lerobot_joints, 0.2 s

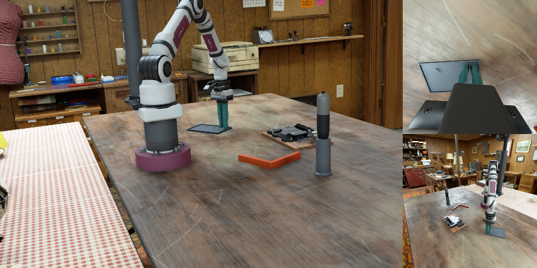R joints -43 48 97 -11 41 7, 312 293 16, 0 0 -100, 44 -90 1, 10. Camera -315 -1402 450, 29 92 -25, 95 -32 -7
{"j1.pos": -43.3, "j2.pos": 47.5, "j3.pos": 97.1, "j4.pos": -11.1, "j5.pos": 41.4, "j6.pos": 6.7, "grip.pos": 13}

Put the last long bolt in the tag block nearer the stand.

{"j1.pos": -43.3, "j2.pos": 47.7, "j3.pos": 97.1, "j4.pos": -11.1, "j5.pos": 41.2, "j6.pos": 6.8, "grip.pos": 13}
